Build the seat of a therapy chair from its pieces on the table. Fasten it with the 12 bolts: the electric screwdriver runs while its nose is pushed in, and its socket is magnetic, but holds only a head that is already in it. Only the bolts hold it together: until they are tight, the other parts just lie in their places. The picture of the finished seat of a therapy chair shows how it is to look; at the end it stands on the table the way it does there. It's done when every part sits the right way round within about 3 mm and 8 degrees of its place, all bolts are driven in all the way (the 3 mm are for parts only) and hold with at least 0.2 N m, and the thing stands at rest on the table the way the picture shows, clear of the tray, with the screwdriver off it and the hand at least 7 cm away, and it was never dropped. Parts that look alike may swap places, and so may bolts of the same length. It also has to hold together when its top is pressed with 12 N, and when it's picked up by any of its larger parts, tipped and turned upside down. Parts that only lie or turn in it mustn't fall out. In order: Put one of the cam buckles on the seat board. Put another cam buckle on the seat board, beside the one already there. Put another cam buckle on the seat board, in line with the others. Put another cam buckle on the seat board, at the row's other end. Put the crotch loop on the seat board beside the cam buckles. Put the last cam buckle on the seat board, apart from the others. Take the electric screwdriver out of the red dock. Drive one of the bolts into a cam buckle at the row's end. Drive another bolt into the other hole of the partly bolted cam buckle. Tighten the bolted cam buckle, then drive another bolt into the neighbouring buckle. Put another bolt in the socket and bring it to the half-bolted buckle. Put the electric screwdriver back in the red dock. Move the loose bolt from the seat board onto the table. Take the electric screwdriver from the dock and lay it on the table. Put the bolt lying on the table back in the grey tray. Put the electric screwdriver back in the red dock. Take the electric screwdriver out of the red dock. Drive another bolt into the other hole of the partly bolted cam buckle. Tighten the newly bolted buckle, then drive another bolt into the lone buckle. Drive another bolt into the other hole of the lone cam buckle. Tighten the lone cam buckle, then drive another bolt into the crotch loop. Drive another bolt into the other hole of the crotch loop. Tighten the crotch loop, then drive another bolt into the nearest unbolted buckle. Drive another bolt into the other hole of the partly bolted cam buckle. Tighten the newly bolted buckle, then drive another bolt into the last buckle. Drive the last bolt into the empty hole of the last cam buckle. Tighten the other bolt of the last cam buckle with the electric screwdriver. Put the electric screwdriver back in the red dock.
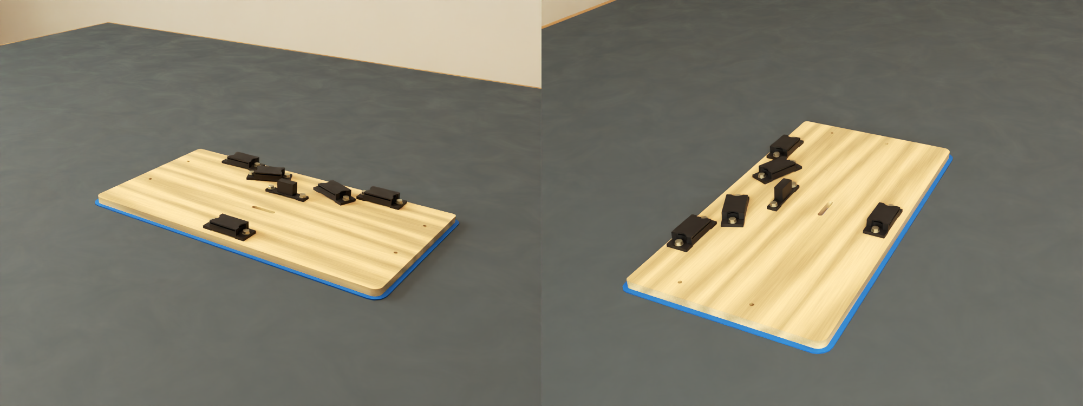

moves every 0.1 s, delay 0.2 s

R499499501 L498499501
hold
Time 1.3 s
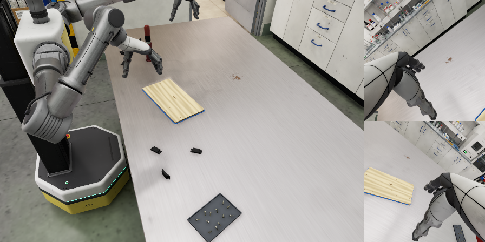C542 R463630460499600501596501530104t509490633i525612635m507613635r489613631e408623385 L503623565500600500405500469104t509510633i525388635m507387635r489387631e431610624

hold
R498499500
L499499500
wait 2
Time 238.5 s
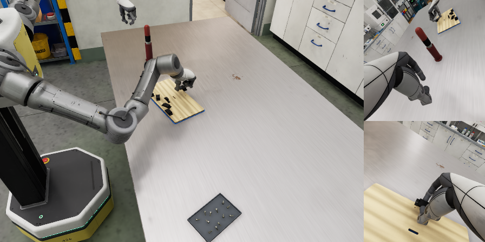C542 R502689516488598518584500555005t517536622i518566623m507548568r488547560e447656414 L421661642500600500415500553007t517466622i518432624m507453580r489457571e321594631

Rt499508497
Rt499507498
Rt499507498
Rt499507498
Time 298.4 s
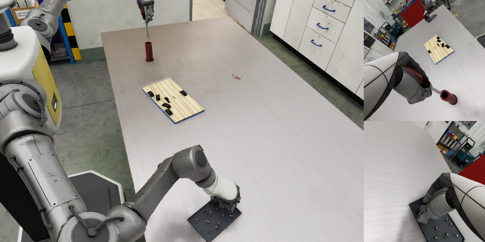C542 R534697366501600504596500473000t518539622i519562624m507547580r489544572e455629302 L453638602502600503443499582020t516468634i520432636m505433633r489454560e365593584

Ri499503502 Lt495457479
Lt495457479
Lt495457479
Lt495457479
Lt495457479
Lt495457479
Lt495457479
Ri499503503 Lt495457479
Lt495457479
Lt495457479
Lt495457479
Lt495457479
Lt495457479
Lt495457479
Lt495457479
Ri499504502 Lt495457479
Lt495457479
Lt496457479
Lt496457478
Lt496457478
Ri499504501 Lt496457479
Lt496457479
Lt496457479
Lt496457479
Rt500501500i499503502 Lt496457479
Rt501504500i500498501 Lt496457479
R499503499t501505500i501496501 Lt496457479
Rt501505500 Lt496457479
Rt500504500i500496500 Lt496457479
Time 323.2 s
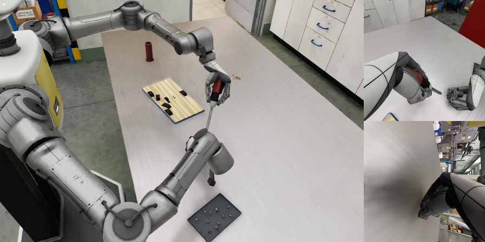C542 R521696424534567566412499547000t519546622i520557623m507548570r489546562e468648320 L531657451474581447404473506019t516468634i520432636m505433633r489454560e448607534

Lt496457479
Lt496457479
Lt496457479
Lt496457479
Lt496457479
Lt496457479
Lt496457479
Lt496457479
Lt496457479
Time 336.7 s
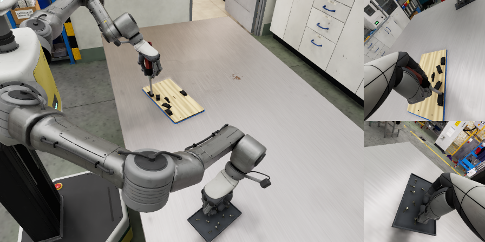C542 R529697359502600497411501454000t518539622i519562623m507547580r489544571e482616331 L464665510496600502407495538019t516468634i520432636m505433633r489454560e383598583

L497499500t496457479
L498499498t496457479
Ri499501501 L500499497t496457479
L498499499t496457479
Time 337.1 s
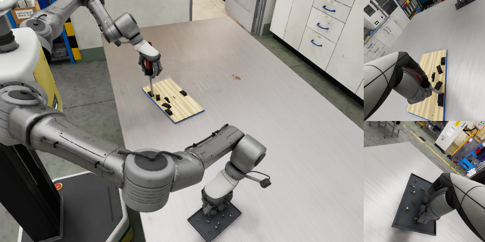C542 R529697359502600497411501454000t518539622i519562623m507547580r489544571e482616331 L464665510496600502407495538019t516468634i520432636m505433633r489454560e383598583

L497499501t496457479
L500499500t496457479
L502499500t496457479
L500499501t496457479
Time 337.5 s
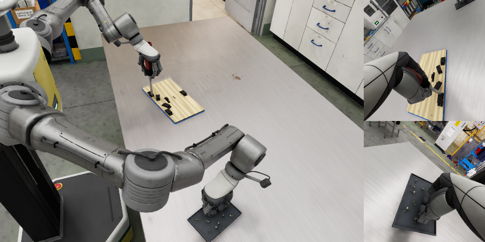C542 R529697359502600497411501454000t518539622i519562623m507547580r489544571e482616331 L464665510496600502407495538019t516468634i520432636m505433633r489454560e383598583

Ri499502502 L497499501t496457479
L498499500t496457479
L500499499t496457479
Lt496457479
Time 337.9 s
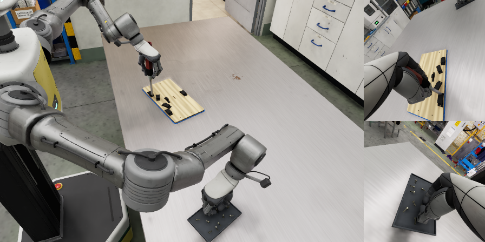C542 R529697359502600497411501454000t518539622i519562624m507547580r489544571e482616331 L464665510496600502407495538019t516468634i520432636m505433633r489454560e383599583

Lt496457479
Lt496457479
Lt496457479
Lt496457479
Lt496457479
Lt496457479
Ri499503501 Lt496457479
Lt496457479
Lt496457479
Lt496457479
Lt496457479
Lt496457479
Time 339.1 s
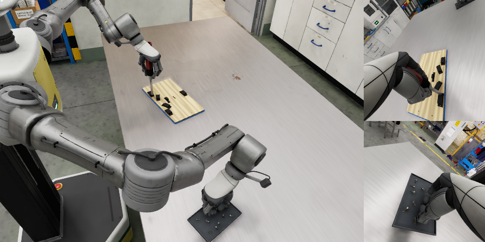C542 R529697359502600497411501454000t518539622i519562624m507547580r489544571e482616331 L464665510496600502407495538019t516468634i520432636m505433633r489454560e383599583

Lt496457479
Ri499503502 Lt496457479
Lt496457479
Lt496457479
Lt496457479
Lt496457479
Lt496457479
Lt496457479
Lt496457479
Lt496457479
Ri499503502 Lt496457479
Lt496457479
Lt496457479
Lt496457479
Lt496457479
Lt496457479
L501498499t496457479
Lt496457479
Lt496457479
L500499500t496457479
Ri499503502 Lt496457479
Lt496457479
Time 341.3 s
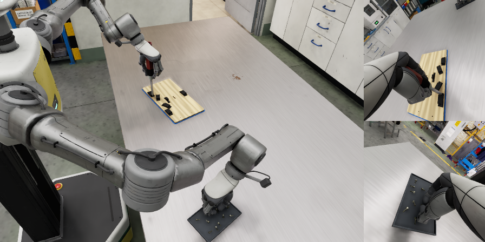C542 R529697359502600497411501454000t518539622i519563624m507547580r489544571e482616331 L465665510496600502407495538019t516468634i520432636m505433633r489454560e384599583

Lt496457479
Lt496457479
Lt496457479
Lt496457479
Lt496457479
Lt496457479
Lt496457479
Lt496457479
Lt496457479
Lt496457479
Lt496457479
Lt496457479
Lt496457479
Lt496457479
Lt496457479
Lt496457479
Lt496457479
Lt496457479
Lt496457479
Lt496457479
Lt496457479
Lt496457479
Lt496457479
Rt500502500i500499501 Lt496457479
R499502500t501504500i501495500 L499499499t496457479
R499503500t501504500 L500501499t496457479
Rt501504500i501495500 Lt496457479
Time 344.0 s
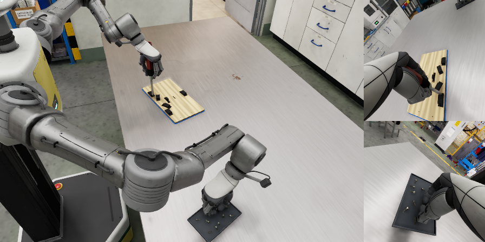C542 R529697359502600496411500454000t518540622i519561624m507547580r489544571e482616331 L465665510496600502407495538019t516468634i520432636m505433633r489454560e384599583

Rt501504500i500497500 L500501499t496457479
Rt500502500i500499500 L497500500t496457479
Rt500504499i500497499m500500497r500500497 L496499501t496457479
L499499500t496457479
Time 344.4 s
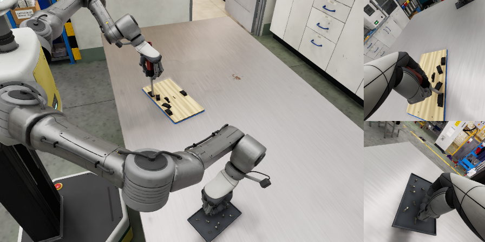C542 R529698359502600496411501454000t519544622i520556623m507547580r489544571e482616331 L465666510496600502408495538019t516468634i520432636m505433633r489454560e384599583

Rm500500496r500500497 L502499499t496457479
Rm500500497r500500497 L500498500t496457479
Rm500500497r500500497 L497498501t496457479
Rm500500497r500500497 L498499499t496457479
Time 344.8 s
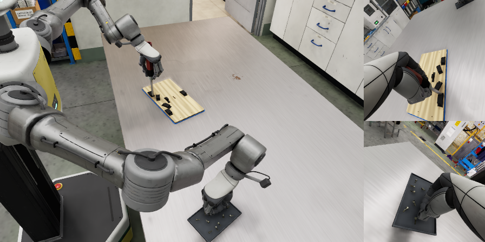C542 R529698359502600497411501454000t519544622i520556623m507547576r489544567e482616331 L465666510495600502407495538019t516468634i520432636m505433633r489454560e384599583

Rm500500497r500501497 L501499497t496457479
Rm500500497 L500499498t496457479
Rm500500497r500501498 L497499500t496457479
Rt500504499r500501498 L499499500t496457479
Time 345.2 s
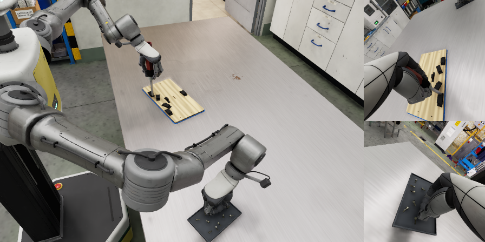C542 R529698359502600497411501454000t519544622i520556623m507548572r489545563e482616331 L465666509496600502408495538019t516468634i520432636m505433633r489454560e384600583

Rt500504499m500501498 L503500499t496457479
Rt500504499 L500500500t496457479
Rt500504499 L496500502t496457479
Rt500504499 L497501502t496457479
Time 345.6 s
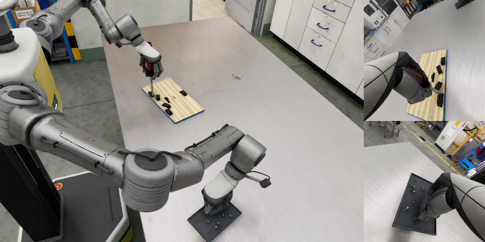C542 R529698359502600497411501454000t519544622i520556623m507548570r489546562e482616331 L465666509496600502407495538019t516468634i520432636m505433633r489454560e384600583

Rt500504499 L500501500t496457479
Rt500504499 L501500499t496457479
Rt500504499 Lt496457479
Rt500504499 Lt496457479
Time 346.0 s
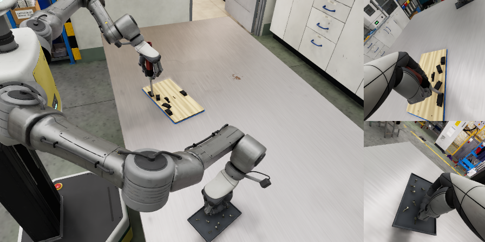C542 R529698359503600497411501454000t519544622i520556623m507549569r489546562e482616332 L464666510496600502407495538019t516468634i520432635m505434633r489454560e384600583

Rt500504499 Lt496457479
Rt500504499 Lt496457479
Rt500504499 Lt496457479
Rt500504499 Lt496457479
Rt500504499 Lt496457479
Rt500504499 Lt496457479
Rt500504499 Lt496457479
Rt500504499 Lt496457479
Rt499504499 Lt496457479
Rt499504499 Lt496457479
Rt499504499 Lt496457479
Rt499504499 Lt496457479
Rt499504499 Lt496457479
Rt499504499 Lt496457479
Rt499504499 Lt496457479
Rt499504499 Lt496457479
Rt499504499 Lt496457479
Rt499504499 Lt496457479
Rt499504499 Lt496457479
Rt499504499 Lt496457479
Rt499504499i501497499 Lt496457479
Rt499504499 Lt496457479
Rt499504498 Lt496457479
Rt499504498 Lt496457479
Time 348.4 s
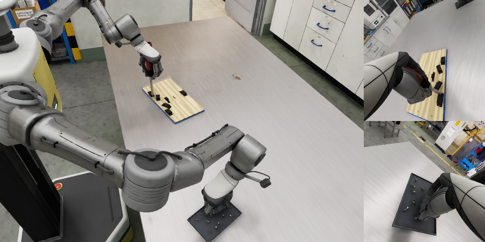C542 R529698359503600497411501454000t519544622i520556623m507549569r489546562e482616332 L464666510495600502407495538019t516468634i520432635m505434633r489454560e384600583

Rt499504499 Lt496457479
Rt499504499i500497499 Lt496457479
Rt499504499 Lt496457479
Rt499504499 Lt496457479
Rt499504499 L500498500t496457479
Rt499504499 L500496500t496457479
Rt499504499 L500496499t496457479
Rt499504499 L500498498t496457479
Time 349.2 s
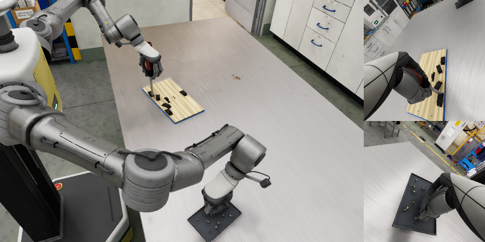C542 R529698359502600497411501454000t519544622i520556623m507549569r489546562e482616331 L465666510495600502407495538019t516468634i520432635m505433633r489454560e384599583

Rt499504498 L501500498t496457479
Rt499504498 L500501499t496457479
Rt499504499 L497500501t496457479
Rt499504499 L496498501t496457479
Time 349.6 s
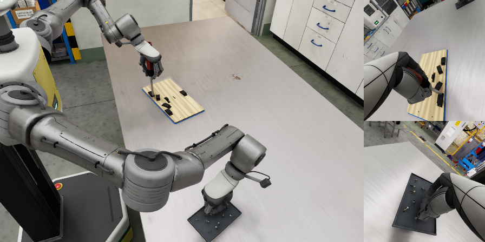C542 R529698359502600497411501454000t519544622i520556623m507549569r489546562e482616331 L465666510496600502408495538019t516468634i520432635m505433633r489454560e384600583

Rt499504499 L499498500t496457479
Rt499504498 L503499500t496457479
Rt499504498 L501499500t496457479
Rt499504499 L496499501t496457479
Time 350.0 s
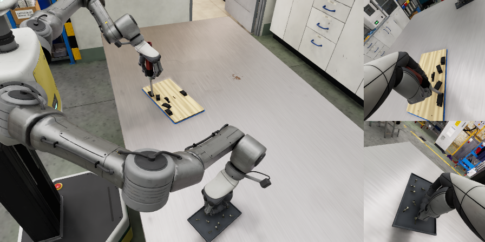C542 R529698359502600497411501454000t519544622i520556623m507548569r489546562e482616331 L465666510496600502407495538019t516468634i520432635m505433633r489454560e384600583

Rt499504499 L498499499t496457479
Rt499504499 L501498496t496457479
Rt499504498 L500499498t496457479
Rt499504498 L497499501t496457479
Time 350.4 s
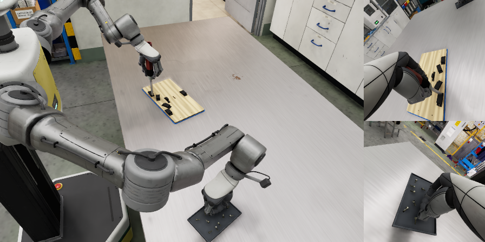C542 R529698359503600497411501454000t519544622i520556623m507548569r489546562e482616331 L465666510496600502407495538019t516468634i520432635m505433633r489454560e384600583

Rt499504499 L498499501t496457479
Rt499504499 L502499499t496457479
Rt498504499 L501500500t496457479
Rt498504498 L497500501t496457479
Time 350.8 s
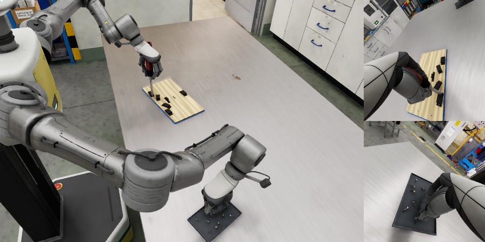C542 R529698359503600497411501454000t519544622i520556623m507548569r489546562e482616331 L464666510496600502407495538019t516468634i520432635m505433633r489454560e384600583

Rt498504499 Lt496457479
Rt498504499 L499500499t496457479
Rt498504499 L501501499t496457479
Rt498504498 L500502499t496457479
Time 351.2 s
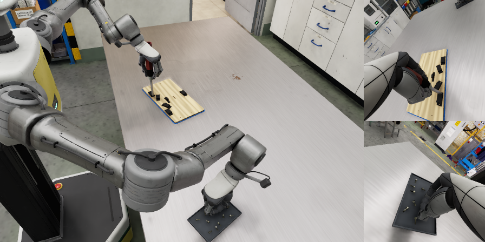C542 R529698359502600497411501454000t519544622i520556623m507548569r489546562e482616331 L464666510496600502407496538019t516468634i520432635m505433633r489454560e383600583

Rt498504498 L499504499t496457479
Rt498504498 L499505500t496457479
Rt498504499 L499504500t496457478
Rt498504499 Lt496457478
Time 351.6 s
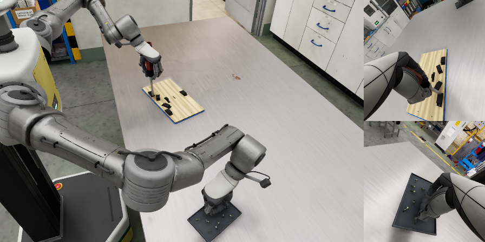C542 R529698359502600497411501454000t519544622i520556622m507548569r489546562e482616332 L465667510496600502408496538019t516468634i520432635m505434633r489454560e384601583

Rt498504499 Lt496457478
Rt498504498 Lt496457478
Rt498504498 Lt496457479
Rt498504498 Lt496457479
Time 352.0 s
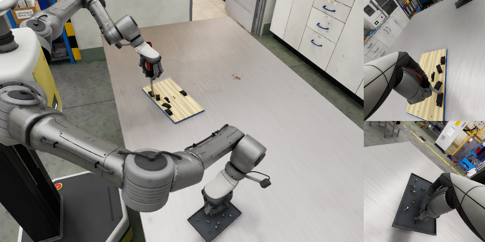C542 R529698359502600497411501454000t519544622i520556623m507548569r489546562e482616332 L465667510496600502408496538019t516468633i520432635m505434633r489454560e384601583

Rt498504499 Lt496457479
Rt498504499 Lt496457479
Rt498504498 Lt496457479
Rt498504498 Lt496457479
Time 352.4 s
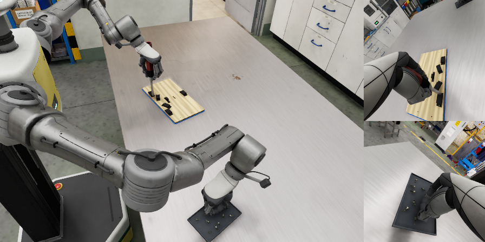C542 R529698359502600497411501454000t519544622i520556622m507548569r489546562e482616332 L465667510496600502408496538019t516468633i520432635m505434633r489454560e384601583

Rt498504498 Lt496457479
Rt498505499 Lt496457479
Rt498505499 L498500500t496457479
Rt498505499 L498496500t496457479
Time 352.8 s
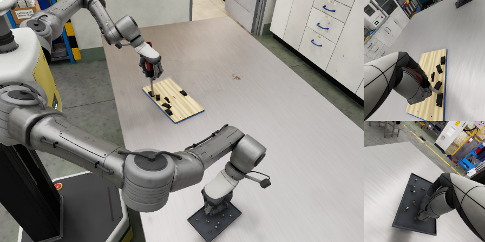C542 R529698359502600497411501454000t519544622i520556622m507548569r489546562e482616332 L465667510496600502407496538019t516468633i520432635m505434633r489454560e384601583

Rt498504498 L499487500t496457479
Rt498504498 L500478499t496457479e500483498
Rt498504499 L502481497t496457479
Rt498504499 L504491497t496457479
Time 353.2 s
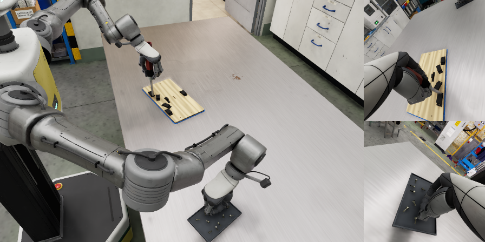C542 R529698359502600496411501454000t519544622i520556623m507548569r489546562e482616331 L465664510496600502407495538019t516468633i520432635m505434633r489454560e383597583

Rt498504499 Lt496457479
Rt498504498 Lt496457479
Rt498504498 Lt496457479
Rt498504499 Lt496457479
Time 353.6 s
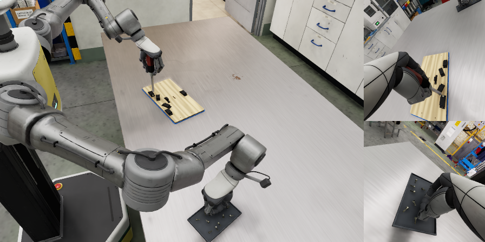C542 R529698359502600497411501454000t519544622i520556622m507548569r489546562e482616332 L466661509496600502407495538019t516468633i520432635m505434633r489454560e384596582

Rt498504499 Lt496457479
Rt498504498 Lt496457479
Rt498504498 Lt496457479
Rt498504498 Lt496457479
Rt498504499 Lt496457479
Rt498504499 Lt496457479
Rt498504499 Lt496457479
Rt498504498 Lt496457479
Rt498504498 Lt496457479
Rt498504498 Lt496457479
Rt498504499 Lt496457479
Rt498504499 Lt496457479
Rt498504499 Lt496457479
Rt498504498 Lt496457479
Rt498504498 Lt496457479
Rt498504498 Lt496457479
Rt498504499 Lt496457479
Rt498505499 Lt496457479
Rt498505499 Lt496457479
Rt498504498 Lt496457479
Rt498504498 Lt496457479
Rt498504498 Lt496457479
Rt498504499 Lt496457479
Rt498504499 Lt496457479
Rt498504499 Lt496457479
Rt498504498 Lt496457479
Rt498504498 Lt496457479
Rt498504498 Lt496457479
Rt498504499 Lt496457479
Rt498504499 Lt496457479
Rt498504499 Lt496457479
Rt498504498 Lt496457479
Rt498504498 Lt496457479
Rt498504498 Lt496457479
Rt498504499 Lt496457479
Rt498505499 Lt496457479
Rt498505499 Lt496457479
Rt498504498 Lt496457479
Rt498504498 Lt496457479
Rt498504499 Lt496457479
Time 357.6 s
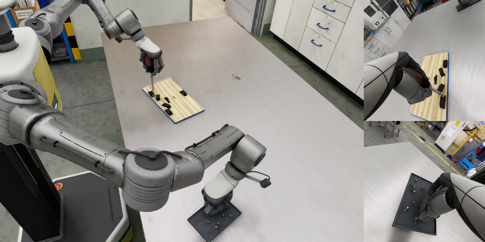C542 R529698359502600497411501454000t519544622i520556622m507548569r489546562e482616332 L466661509496600502407495538019t516468633i520432635m505434633r489454560e384596582

Rt498504499 Lt496457479
Rt498504499 Lt496457479
Rt498504498 Lt496457479
Rt498504498 Lt496457479
Rt498504499 Lt496457479
Rt498504499 Lt496457479
Rt498504499 Lt496457479
Rt498504498 Lt496457479
Rt498504498 Lt496457479
Rt498504499 Lt496457479
Rt498504499 Lt496457479
R499499499t498504499 Lt496457479
R499495499t498504498 L500498499t496457479
R499488504502502501500t498504498 L502496497t496457479
R499480510504505502500t498505498 L506493495499499501500t496457479
R500476520507509503500t498505498 L515489489497498503500t496457479
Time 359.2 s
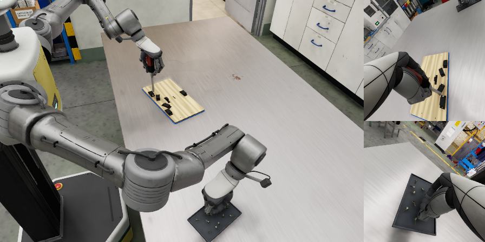C542 R529695360502600498411501455000t519544622i520556623m507548569r489546562e482615331 L467660509495600502407495538019t516468633i520432635m505434633r489454560e385596582

R503474530511513504500t498505498 L525486482495496504500t496457479
R503477536514516505500t498504498i501496498 L532484477494495505500t496457479
R500481540516518504500t498504498e504497508 L535483474494494506500t496457479
R497485543518519503500t498504498 L537484472493493506500t496457479
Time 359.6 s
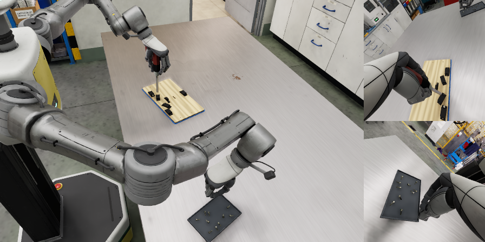C542 R530685373497599513404501472000t519544622i520556623m507548569r489546561e484612334 L477655501489599494406492533019t516468633i520432635m505434633r489454560e398594578

R494489546519519502500t498504498 L537485471492493505500t496457479
R492496546519519501500t498505498e497508493 L537490472492493505500t496457479
R492499545519520500500t498505498 L537491472492493505500t496457479e537505473
R491505543519520499500t498505498 L536493471491493505500t496457479
